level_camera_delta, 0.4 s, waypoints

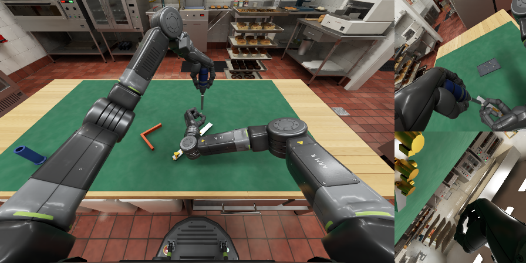R 24 432 489, 65 2 76, -76 0 65, 0, tips 19 40 106, 20 53 107, 7 44 66, -10 42 59, -21 41 53. L 23 278 482, 2 100 -1, -94 2 -35, 25, tips 15 -26 124, 24 -66 125, 7 -66 125, -10 -43 56, -22 -41 51. Base. Head 0 46. Camera 592, 0 76 65, 100 0 0

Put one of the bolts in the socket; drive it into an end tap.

R500500500t500502499i500498498m500500500r500500500l500501499 L497501500500504500485t504468488i497517494m499516494r500500500l500500500 B500500500
